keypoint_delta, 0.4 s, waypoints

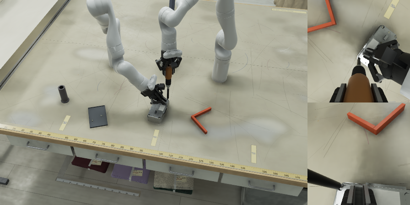R 36 1257 1225, 64 76 2, -21 19 -96, 12. L 65 1075 1258, 1 100 -2, -96 1 -27, 36. Camera 1328, -1 72 69, 100 1 0

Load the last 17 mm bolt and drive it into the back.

R500509502499499509497502500 L502508500534501511466501491
